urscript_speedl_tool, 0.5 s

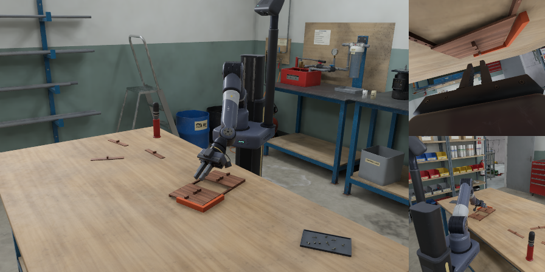R -18 588 1335, -53 55 -65, 77 -2 -64, 17. Base. Camera 660, 0 30 95, 100 0 0

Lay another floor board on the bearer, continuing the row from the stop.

speedl(in_tool([-0.042, -0.203, -0.017, 0.45, -0.12, 1.04]), a=5)
rq_move(184)
set_base([0.000, 0.000, 0.000])
